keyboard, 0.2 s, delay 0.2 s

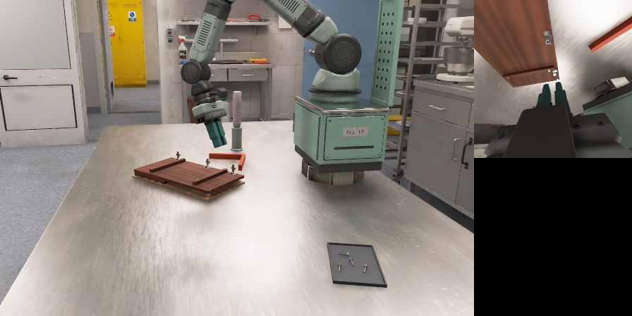R -51 323 1228, 32 91 -25, 60 0 80, 12. Camera 443, 0 29 96, 100 0 0

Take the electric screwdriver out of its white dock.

> d4 r32 w29 i1 q1 j2 z50
